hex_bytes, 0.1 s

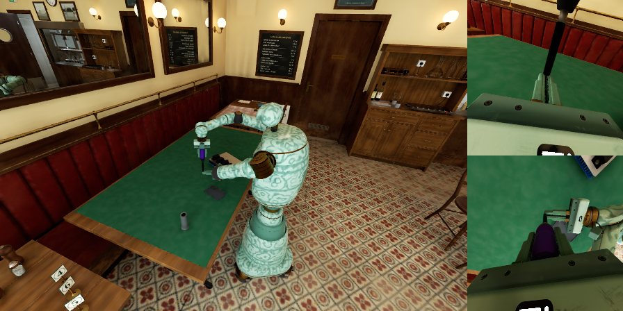R -194 742 1212, -1 100 0, 99 1 14, 37. L -186 895 1210, -99 10 12, 12 0 99, 4. Base. Camera 996, 2 52 86, 100 -4 0

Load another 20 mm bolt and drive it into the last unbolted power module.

800800800800800800C087FD7FB7FA7F68017F1D1A800800800
